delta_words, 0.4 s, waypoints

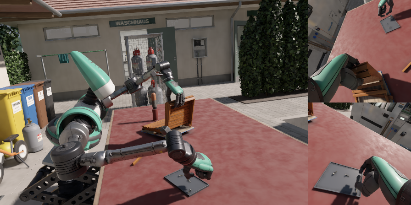R 105 438 669, -12 95 29, 92 0 38, 0, tips 18 36 107, 18 58 108, 6 44 74, -10 40 66, -22 39 59. L 74 283 1099, -18 97 14, -76 -22 61, 10, tips 9 -29 123, 24 -56 123, 4 -51 122, -13 -65 120, -27 -80 109. Base. Camera 481, -2 22 97, 100 9 0

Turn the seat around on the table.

R down 1 tipaway 0 close 1t500500500i500500500m500500500r500500499l500500500 L right 30 away 10 tipnear 1 ccw 18 tipright 2 close 9t511456479i496515494m500504499r501503499l498504501 B500500500
